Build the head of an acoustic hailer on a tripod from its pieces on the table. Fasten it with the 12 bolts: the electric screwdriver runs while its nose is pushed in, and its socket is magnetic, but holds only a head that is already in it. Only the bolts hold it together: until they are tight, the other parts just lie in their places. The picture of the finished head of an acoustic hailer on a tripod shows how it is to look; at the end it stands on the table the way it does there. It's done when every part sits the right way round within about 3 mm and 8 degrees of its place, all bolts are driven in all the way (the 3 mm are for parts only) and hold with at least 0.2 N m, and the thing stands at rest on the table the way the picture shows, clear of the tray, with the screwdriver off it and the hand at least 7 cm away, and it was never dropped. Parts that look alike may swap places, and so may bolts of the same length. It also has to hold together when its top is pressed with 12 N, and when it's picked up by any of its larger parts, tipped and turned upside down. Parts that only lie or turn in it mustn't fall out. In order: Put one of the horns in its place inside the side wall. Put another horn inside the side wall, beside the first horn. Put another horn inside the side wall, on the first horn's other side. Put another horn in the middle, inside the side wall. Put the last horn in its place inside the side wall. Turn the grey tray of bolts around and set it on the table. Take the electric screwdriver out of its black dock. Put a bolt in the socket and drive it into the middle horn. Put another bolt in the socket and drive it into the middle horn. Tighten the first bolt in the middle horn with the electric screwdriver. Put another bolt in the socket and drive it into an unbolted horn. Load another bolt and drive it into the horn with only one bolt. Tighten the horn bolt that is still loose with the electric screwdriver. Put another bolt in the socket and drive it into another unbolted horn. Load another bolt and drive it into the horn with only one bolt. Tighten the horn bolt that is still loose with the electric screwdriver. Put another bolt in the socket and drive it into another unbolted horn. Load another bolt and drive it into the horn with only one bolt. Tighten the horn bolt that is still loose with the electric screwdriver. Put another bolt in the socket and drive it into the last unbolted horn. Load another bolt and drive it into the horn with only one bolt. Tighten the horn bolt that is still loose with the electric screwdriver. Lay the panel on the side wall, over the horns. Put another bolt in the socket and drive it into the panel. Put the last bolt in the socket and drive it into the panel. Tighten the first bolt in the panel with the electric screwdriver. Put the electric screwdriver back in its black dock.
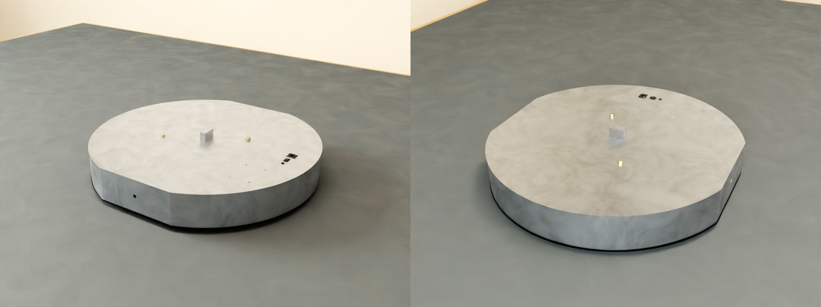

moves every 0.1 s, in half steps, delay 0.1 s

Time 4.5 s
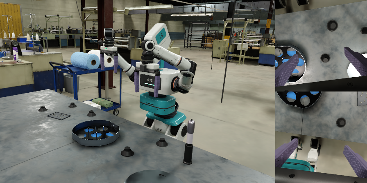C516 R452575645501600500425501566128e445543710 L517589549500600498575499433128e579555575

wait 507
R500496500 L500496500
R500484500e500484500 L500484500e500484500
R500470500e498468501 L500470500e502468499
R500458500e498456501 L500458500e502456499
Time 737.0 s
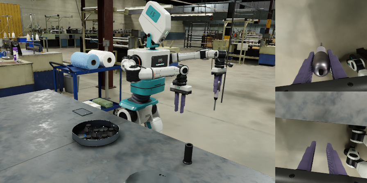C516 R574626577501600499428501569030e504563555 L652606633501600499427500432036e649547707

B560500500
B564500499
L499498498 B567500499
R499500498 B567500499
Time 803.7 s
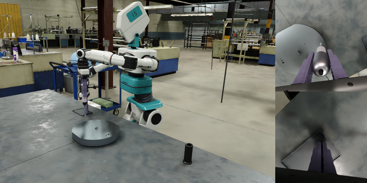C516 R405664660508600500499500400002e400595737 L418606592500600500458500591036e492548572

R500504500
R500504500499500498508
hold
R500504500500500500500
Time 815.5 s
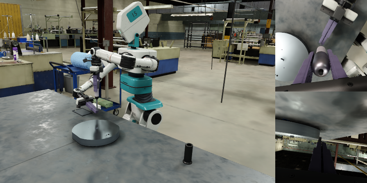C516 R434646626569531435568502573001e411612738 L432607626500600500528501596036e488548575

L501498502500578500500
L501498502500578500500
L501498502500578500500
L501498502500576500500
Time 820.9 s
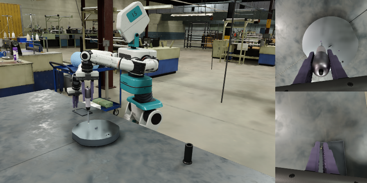C516 R380658675482595527584500555009e394576730 L430607573500600499595501533036e504553566

R502518503504500502500
R503508501
R502504499
hold
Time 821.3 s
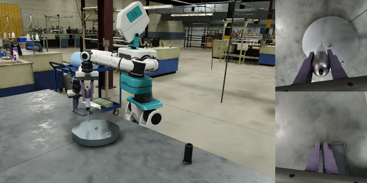C516 R380660676481594529584500554009e395577728 L430607573500600499595501533036e503553566

hold
hold
hold
hold
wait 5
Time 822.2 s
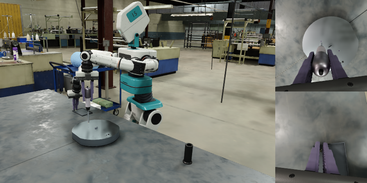C516 R380661676481594529584500555009e395577728 L430607573500600499595501533036e503553566

hold
hold
hold
hold
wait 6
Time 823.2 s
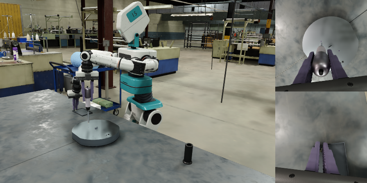C516 R380661676481594529584500555009e395577728 L430607573500600499595501533036e503553566

hold
hold
hold
hold
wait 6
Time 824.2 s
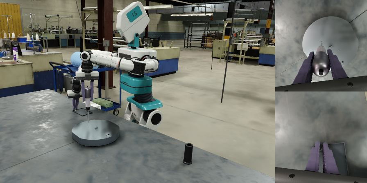C516 R380661676481594529584500555009e395577728 L430607573500600499595501533036e503553566

hold
hold
hold
hold
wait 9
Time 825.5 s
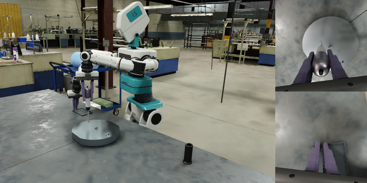C516 R380661676481594529584500555009e395577728 L430607573500600499595501533036e503553566

hold
hold
hold
hold
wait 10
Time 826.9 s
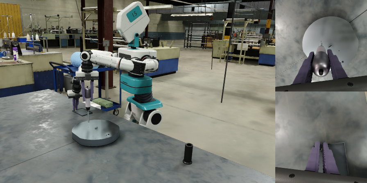C516 R380661676481594529584500555009e395577728 L430607573500600499595501533036e503553566

hold
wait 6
R501500502500506500500 L499506503
R502504503500514500500 L499516505
R504508502500518500500 L499522505
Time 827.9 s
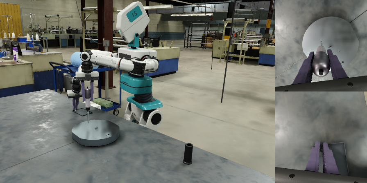C516 R380661676483594530587500549009e395578728 L429610574500600498595501533036e503554566

R504512502500516500500 L497522502
R502514503 L498516501
R501512502499502498500 L499510503
L501504502
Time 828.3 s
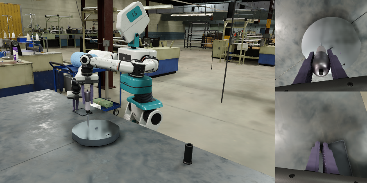C516 R381663676485594531590500544009e396579727 L429613574500600499595501532036e503556566

R502506499 L500504500
R502506499500500500500
L500502500
hold
